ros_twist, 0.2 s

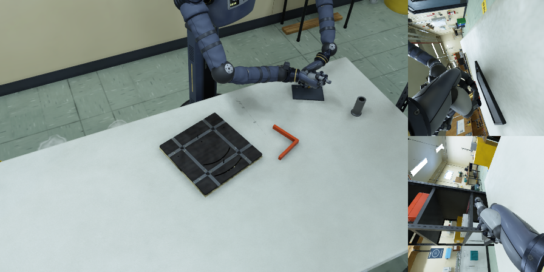R 560 163 202, 33 87 36, 92 -21 -34, 0, tips 54 100 78, 22 35 62, 5 30 59, -12 27 53, -27 39 71. L 471 170 26, 66 -56 -50, 64 77 0, 0, tips 17 -40 107, 19 -52 107, 6 -44 64, -10 -42 57, -22 -42 52. Base. Camera 1246 -1119 1369, -49 41 -77, 64 77 0

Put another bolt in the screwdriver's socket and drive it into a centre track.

right_twist: {linear: {x: 0.000, y: 0.000, z: 0.000}, angular: {x: 0.00, y: 0.00, z: 0.00}}
right_gripper: {position: 0.000}
right_thumb: {thumb_x: 0.000, thumb_y: 0.000, thumb_z: 0.000}
right_index: {index_x: 0.000, index_y: 0.000, index_z: 0.000}
right_middle: {middle_x: 0.000, middle_y: 0.000, middle_z: 0.000}
right_ring: {ring_x: 0.000, ring_y: 0.000, ring_z: 0.000}
right_little: {little_x: 0.000, little_y: 0.000, little_z: 0.000}
left_twist: {linear: {x: 0.008, y: -0.004, z: 0.005}, angular: {x: 0.00, y: 0.00, z: 0.00}}
left_gripper: {position: 0.000}
left_thumb: {thumb_x: 0.000, thumb_y: 0.000, thumb_z: 0.000}
left_index: {index_x: 0.000, index_y: 0.000, index_z: 0.000}
left_middle: {middle_x: 0.000, middle_y: -0.007, middle_z: -0.009}
left_ring: {ring_x: -0.005, ring_y: -0.004, ring_z: -0.003}
left_little: {little_x: 0.000, little_y: 0.000, little_z: 0.000}
cmd_vel: {linear: {x: 0.000, y: 0.000}, angular: {z: 0.00}}
